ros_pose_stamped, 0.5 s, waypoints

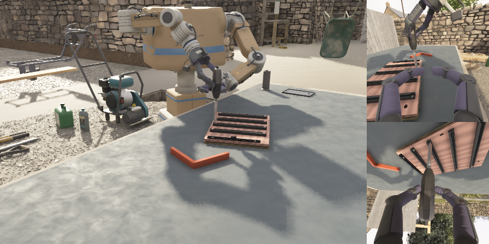R 652 -157 938, 64 28 -72, -42 90 -3, 22, tips 0 -20 146, 0 19 145. L 520 -111 871, 76 -65 0, -65 -76 0, 12, tips 0 14 130, 0 -14 130. Base. Camera 1699 -711 1196, -87 36 -33, 38 92 0
right_pose: {position: {x: 0.6517, y: -0.1570, z: 0.9382}, orientation: {x: -0.207, y: 0.903, z: 0.070, w: 0.370}}
right_gripper: {position: 0.0224}
right_thumb: {thumb_x: 0.0000, thumb_y: -0.0200, thumb_z: 0.1461}
right_index: {index_x: 0.0000, index_y: 0.0190, index_z: 0.1445}
left_pose: {position: {x: 0.5195, y: -0.1109, z: 0.8712}, orientation: {x: 0.663, y: -0.245, z: 0.665, w: 0.242}}
left_gripper: {position: 0.0115}
left_thumb: {thumb_x: 0.0000, thumb_y: 0.0144, thumb_z: 0.1298}
left_index: {index_x: 0.0000, index_y: -0.0137, index_z: 0.1303}
base: {forward: 0.0000, left: 0.0000, turn_left: 0.000}

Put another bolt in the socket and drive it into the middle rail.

right_pose: {position: {x: 0.6521, y: -0.1574, z: 0.9360}, orientation: {x: -0.207, y: 0.903, z: 0.070, w: 0.370}}
right_gripper: {position: 0.0071}
right_thumb: {thumb_x: 0.0000, thumb_y: 0.0130, thumb_z: 0.1282}
right_index: {index_x: 0.0000, index_y: -0.0250, index_z: 0.1165}
left_pose: {position: {x: 0.5194, y: -0.1109, z: 0.8712}, orientation: {x: 0.663, y: -0.245, z: 0.665, w: 0.242}}
left_gripper: {position: 0.0117}
left_thumb: {thumb_x: 0.0000, thumb_y: 0.0149, thumb_z: 0.1303}
left_index: {index_x: 0.0000, index_y: -0.0145, index_z: 0.1302}
